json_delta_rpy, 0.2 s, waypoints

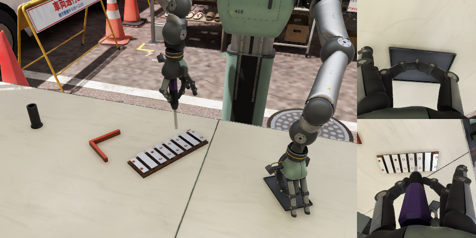R 521 -211 219, 0 0 -100, -84 54 0, 21, tips 0 -22 144, 23 87 142, 0 17 145, -23 78 145. L 674 201 20, 3 -5 -100, -84 -54 1, 0, tips 0 9 128, 23 -92 138, 0 -6 130, -23 -93 137. Base. Camera 1503 81 808, -80 -23 -56, -28 96 1

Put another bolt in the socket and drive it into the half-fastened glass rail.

{"right": {"position": {"x": 0.0, "y": 0.0, "z": 0.9}, "grip": 0.05, "thumb": {"thumb_x": 0.0, "thumb_y": 23.9, "thumb_z": -10.9}, "index": {"index_x": 0.0, "index_y": 1.9, "index_z": -1.6}, "middle": {"middle_x": 0.0, "middle_y": -33.1, "middle_z": -18.1}}, "left": {"position": {"x": -0.1, "y": 0.6, "z": 10.3}, "rotation": {"roll": 0.0, "pitch": 0.1, "yaw": 0.0}, "thumb": {"thumb_x": 0.0, "thumb_y": -3.4, "thumb_z": -1.9}, "index": {"index_x": 0.0, "index_y": 6.9, "index_z": 3.9}, "middle": {"middle_x": 0.0, "middle_y": 5.4, "middle_z": -3.0}, "ring": {"ring_x": 0.0, "ring_y": 4.4, "ring_z": 2.7}}, "base": {"forward": -0.1, "left": -0.1, "turn_left": 0.0}}
